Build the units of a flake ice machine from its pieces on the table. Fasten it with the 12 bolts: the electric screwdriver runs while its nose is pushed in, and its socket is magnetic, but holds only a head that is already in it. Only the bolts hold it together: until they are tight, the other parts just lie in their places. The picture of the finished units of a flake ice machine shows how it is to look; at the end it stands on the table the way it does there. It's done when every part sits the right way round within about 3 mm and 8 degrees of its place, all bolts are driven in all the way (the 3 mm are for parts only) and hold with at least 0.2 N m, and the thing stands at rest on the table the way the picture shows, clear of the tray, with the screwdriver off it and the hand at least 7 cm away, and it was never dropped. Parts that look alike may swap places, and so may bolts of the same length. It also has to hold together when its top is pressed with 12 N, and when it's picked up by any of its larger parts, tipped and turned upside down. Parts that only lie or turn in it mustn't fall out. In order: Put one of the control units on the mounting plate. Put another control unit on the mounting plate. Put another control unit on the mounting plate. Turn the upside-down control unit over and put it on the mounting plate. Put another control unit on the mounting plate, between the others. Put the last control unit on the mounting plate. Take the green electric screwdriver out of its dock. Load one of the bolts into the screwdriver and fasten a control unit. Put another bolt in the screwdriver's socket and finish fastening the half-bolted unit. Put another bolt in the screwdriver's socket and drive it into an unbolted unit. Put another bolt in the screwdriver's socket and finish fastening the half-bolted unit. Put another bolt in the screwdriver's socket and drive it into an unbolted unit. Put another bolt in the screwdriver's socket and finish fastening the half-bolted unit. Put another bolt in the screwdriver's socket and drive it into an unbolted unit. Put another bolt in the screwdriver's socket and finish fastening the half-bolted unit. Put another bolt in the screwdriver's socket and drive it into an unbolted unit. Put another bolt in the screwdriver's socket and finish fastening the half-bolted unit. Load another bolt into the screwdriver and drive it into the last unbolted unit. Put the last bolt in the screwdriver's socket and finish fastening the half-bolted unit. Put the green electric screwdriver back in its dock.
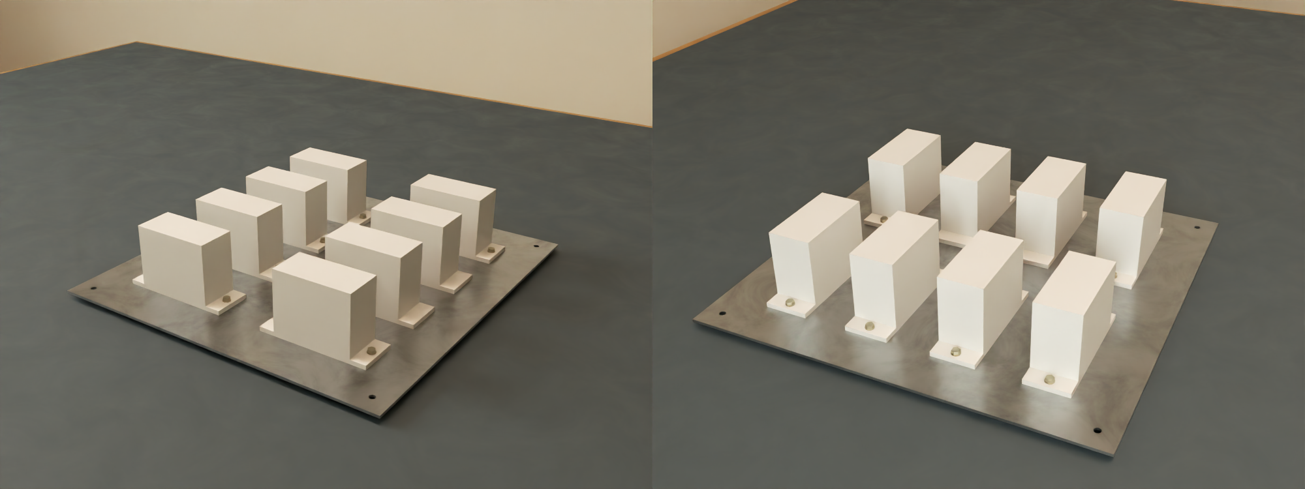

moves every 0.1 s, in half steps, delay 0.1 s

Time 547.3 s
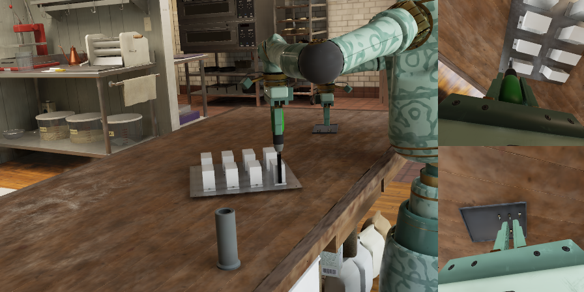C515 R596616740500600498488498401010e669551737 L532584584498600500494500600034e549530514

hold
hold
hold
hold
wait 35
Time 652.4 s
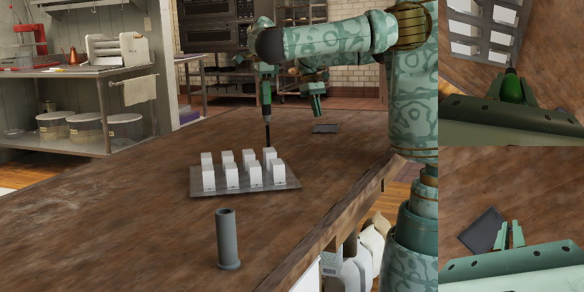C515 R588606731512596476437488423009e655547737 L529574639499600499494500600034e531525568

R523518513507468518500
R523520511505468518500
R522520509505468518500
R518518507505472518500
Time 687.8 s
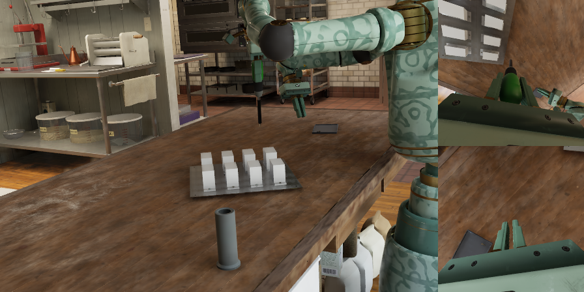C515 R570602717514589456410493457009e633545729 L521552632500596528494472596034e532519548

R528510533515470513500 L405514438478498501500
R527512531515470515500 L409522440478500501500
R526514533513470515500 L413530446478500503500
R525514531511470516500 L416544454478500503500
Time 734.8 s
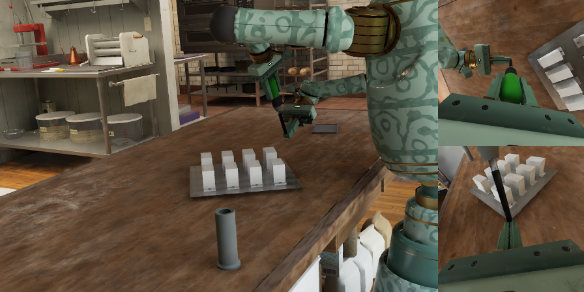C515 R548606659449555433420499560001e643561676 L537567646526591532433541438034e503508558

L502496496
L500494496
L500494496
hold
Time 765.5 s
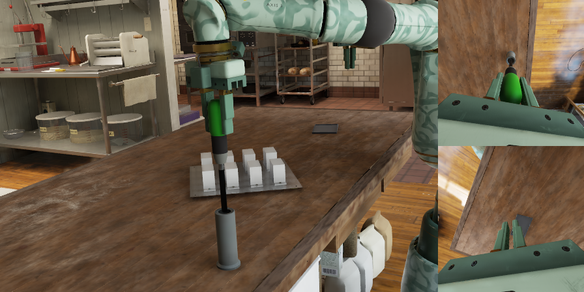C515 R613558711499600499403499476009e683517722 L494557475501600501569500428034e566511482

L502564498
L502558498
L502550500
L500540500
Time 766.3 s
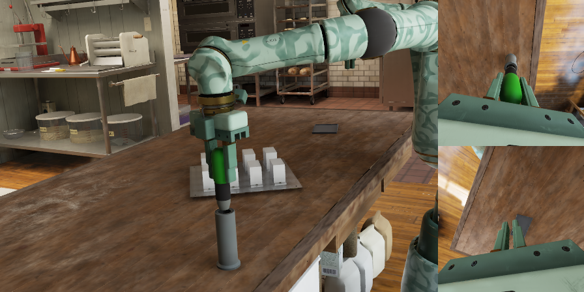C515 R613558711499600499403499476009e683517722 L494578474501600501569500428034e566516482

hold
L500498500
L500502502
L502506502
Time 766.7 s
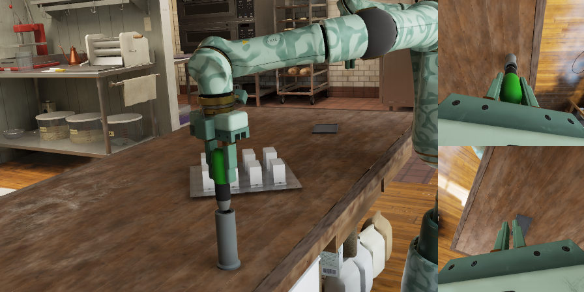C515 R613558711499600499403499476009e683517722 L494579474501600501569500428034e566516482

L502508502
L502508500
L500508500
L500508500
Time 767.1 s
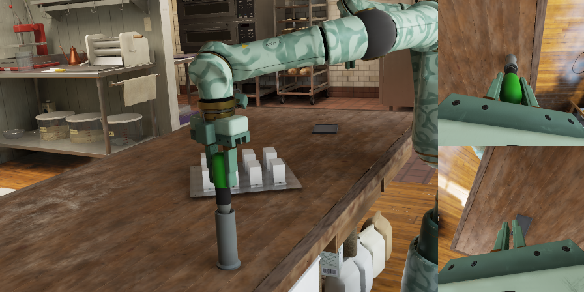C515 R613558711499600499403499476009e683517722 L494581475501600501569500428034e566516482

L500506500
L500504500
L500496500
hold
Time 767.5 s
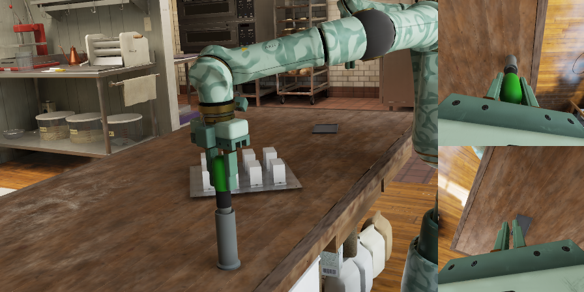C515 R614558711499600499403499476009e683517722 L494582475501600501569500428034e565516482

hold
hold
hold
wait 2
L500498500500500500528
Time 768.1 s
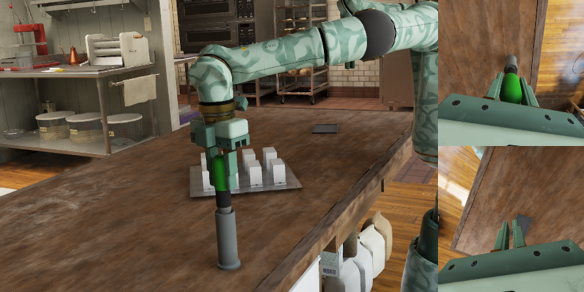C515 R613558711499600499403499476009e683517722 L494582475501600501569500428034e565516482

hold
hold
hold
L502486498
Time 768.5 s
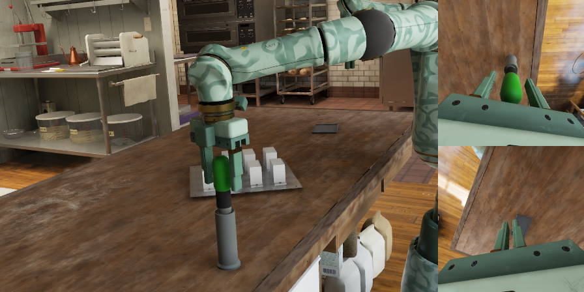C515 R614558711499600499403499476009e683517722 L494582475502600501569500428062e565516482

L502464498
L502438498
L502418498
L500414500
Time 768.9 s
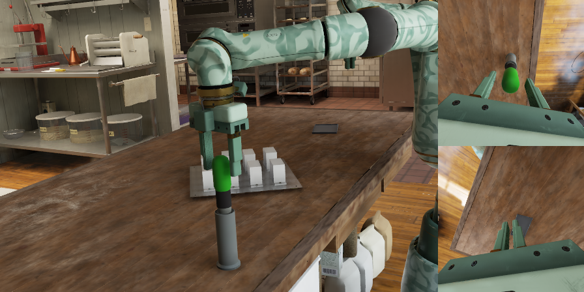C515 R614558711499600499403499476009e683517722 L494572474501600501569500428062e566515482

L500420502
L500436502
L502452500
L502470500
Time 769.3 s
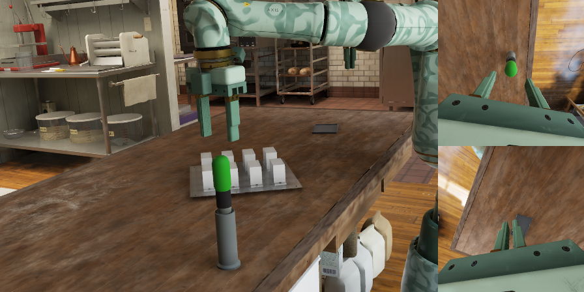C515 R614558711499600499403499476009e683517722 L494557474501600501569500428062e566512482

L502486500
L500496500
hold
hold
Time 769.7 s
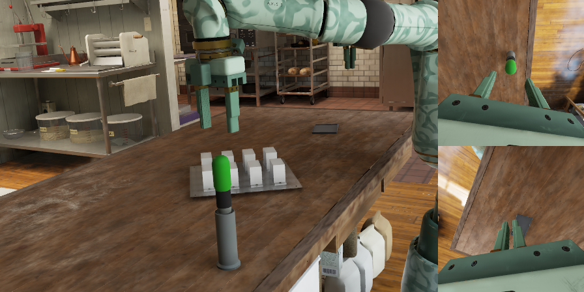C515 R613558711499600499403499476009e683517722 L494554474501600501569500428062e565511483

hold
hold
hold
hold
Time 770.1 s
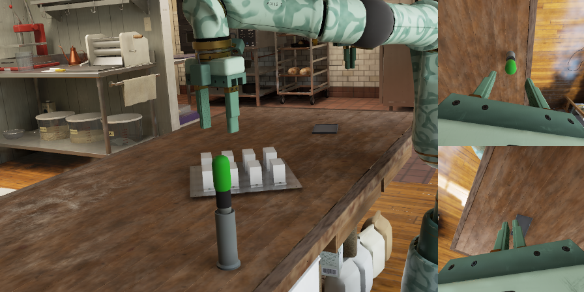C515 R614558711499600499403499476009e683517722 L494554474501600501569500428062e565511483

hold
hold
hold
hold
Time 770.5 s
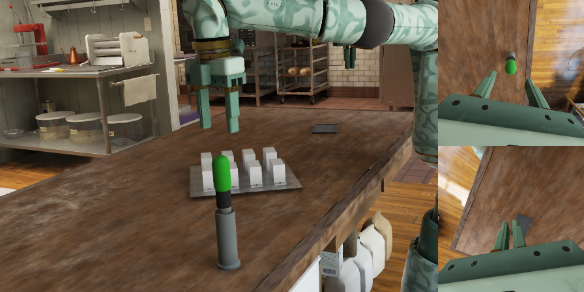C515 R614558711499600499403499476009e683517722 L494554474501600501569500428062e565511483

done
